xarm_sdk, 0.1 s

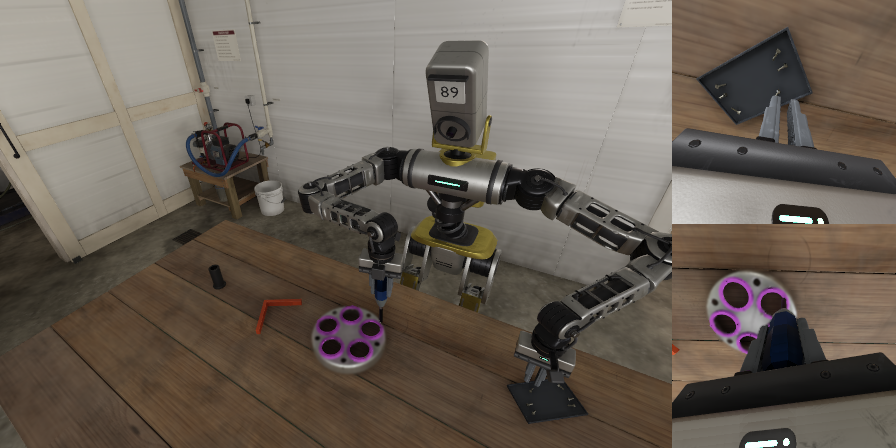R 411 -63 194, 0 0 -100, -25 97 0, 33. L 380 336 65, 0 -1 -100, 2 -100 1, 11. Base. Camera 1021 246 854, -68 -50 -54, -55 83 -7
right.set_servo_cartesian([410.7, -62.8, 193.9, -180.0, 0.1, -165.7])
right.set_gripper_position(257)
left.set_servo_cartesian([380.2, 335.7, 65.2, 179.5, 0.0, 1.2])
left.set_gripper_position(83)
base.move(0.0, 0.0, 0.0)

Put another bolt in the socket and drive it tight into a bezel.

right.set_servo_cartesian([410.8, -62.7, 195.0, -180.0, 0.1, -165.7])
right.set_gripper_position(180)
left.set_servo_cartesian([378.1, 343.0, 48.2, 180.0, 0.0, -6.7])
base.move(-0.1, 0.0, 0.0)
